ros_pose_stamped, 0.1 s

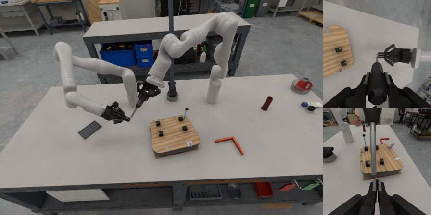R 408 -313 214, 0 83 -56, 100 0 0, 2. L 400 -185 381, 1 -51 -86, 0 -86 51, 30. Camera 1043 -77 929, -71 -2 -71, 2 100 -5
right_pose: {position: {x: 0.4077, y: -0.3130, z: 0.2138}, orientation: {x: -0.626, y: -0.623, z: -0.332, w: 0.332}}
right_gripper: {position: 0.0018}
left_pose: {position: {x: 0.3999, y: -0.1849, z: 0.3813}, orientation: {x: 0.964, y: 0.000, z: 0.006, w: 0.266}}
left_gripper: {position: 0.0305}

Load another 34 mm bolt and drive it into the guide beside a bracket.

right_pose: {position: {x: 0.4077, y: -0.3132, z: 0.2138}, orientation: {x: -0.626, y: -0.623, z: -0.332, w: 0.332}}
right_gripper: {position: 0.0002}
left_pose: {position: {x: 0.3997, y: -0.1853, z: 0.3827}, orientation: {x: 0.963, y: 0.000, z: 0.006, w: 0.270}}
left_gripper: {position: 0.0196}
